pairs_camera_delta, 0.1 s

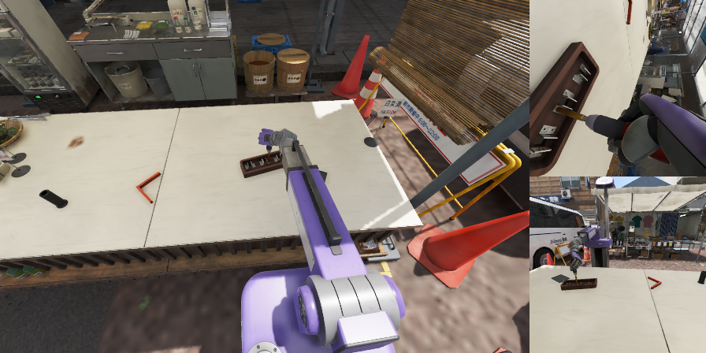R 23 -180 1042, 22 -16 96, -97 -11 21, 6, tips 16 37 120, 21 59 122, 4 56 122, -12 55 120, -27 56 107. Base. Head -5 54. Camera 1653, 0 -59 -81

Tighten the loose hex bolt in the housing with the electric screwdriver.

position x=+0 y=+0 z=-1 rotation rx=-0.2 ry=+0.0 rz=+0.0 grip=-6 thumb thumb_x=+1 thumb_y=+9 thumb_z=-3 index index_x=+0 index_y=-8 index_z=-2 middle middle_x=+0 middle_y=+0 middle_z=+0 ring ring_x=+0 ring_y=+0 ring_z=+0 little little_x=+0 little_y=+0 little_z=+0 | base forward=+0 left=+0 turn_left=+0.0
